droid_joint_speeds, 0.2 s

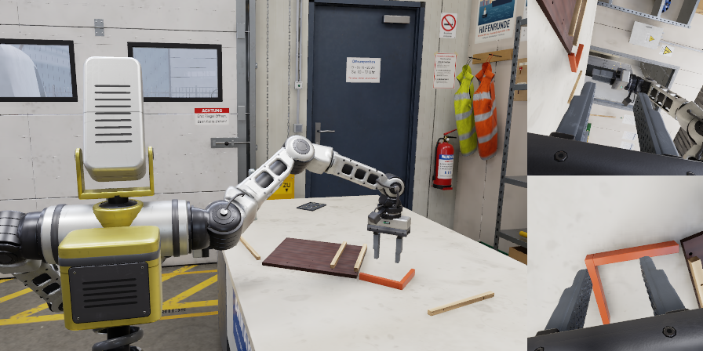R joints 133 42 102 68 -138 -68 -54, 186 -710 858, 0 0 -100, 68 73 0, 49. L joints 41 -4 -63 93 -105 28 56, 340 -281 898, 0 -100 0, 1 0 100, 40. Torso joints 267. Base. Camera -881 -129 1301, 96 -20 -17, -20 -98 0

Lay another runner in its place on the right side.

[0.14, 0.21, -0.42, 0.15, 0.19, 0.01, 0.10, 0.51, 0.00, 0.00, 0.00, 0.00, 0.00, 0.00, 0.00, 0.64, 0.000, 0.000, 0.000, 0.00]
